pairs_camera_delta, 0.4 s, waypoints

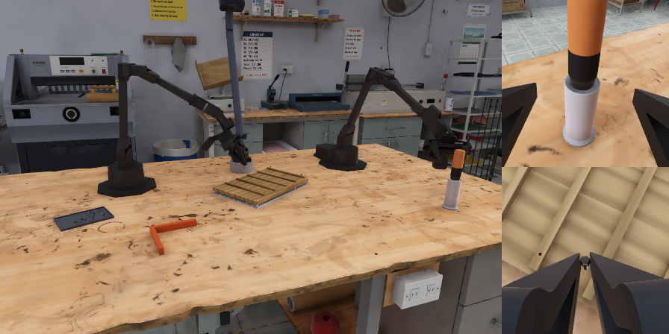R -28 -16 1348, 46 87 20, -18 31 -93, 6. L 671 -17 1215, -26 59 -77, -96 -9 25, 63. Camera 1230, 1 -96 -29

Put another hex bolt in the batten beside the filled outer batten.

R: position x=+46 y=-15 z=+70 rotation rx=-1.8 ry=-10.1 rz=-9.1 grip=-6
